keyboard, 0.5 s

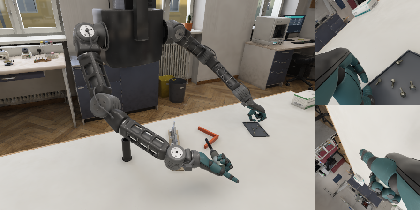R 292 504 561, 86 -50 10, 50 86 -10, 0, tips 65 95 80, 22 34 67, 5 31 61, -11 32 66. L 622 662 1056, 11 99 -3, -98 12 14, 1, tips 17 -35 106, 18 -59 108, 7 -44 74, -10 -40 66. Base. Camera 685, 1 46 89, 100 -1 0

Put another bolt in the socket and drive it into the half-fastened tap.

L> a16 r1 s12 k1 q28 j3 x1
